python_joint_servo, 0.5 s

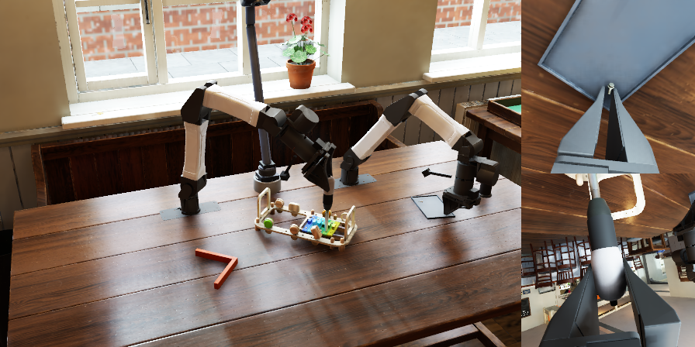R joints 46 6 97 22 90 0, 390 42 190, 57 59 -58, -72 70 0, 34. L joints -28 36 81 62 90 -11, 390 485 15, 1 0 -100, -29 96 0, 10. Camera 1708 -642 952, -84 30 -44, 34 94 -1
right.servo_j([0.803, 0.112, 1.697, 0.381, 1.571, 0.001])
right.gripper.move(0.034)
left.servo_j([-0.489, 0.627, 1.421, 1.089, 1.569, -0.192])
left.gripper.move(0.010)

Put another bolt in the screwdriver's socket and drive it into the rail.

right.servo_j([0.803, 0.111, 1.712, 0.367, 1.569, -0.002])
right.gripper.move(0.024)
left.servo_j([-0.490, 0.627, 1.421, 1.088, 1.570, -0.191])
left.gripper.move(0.000)
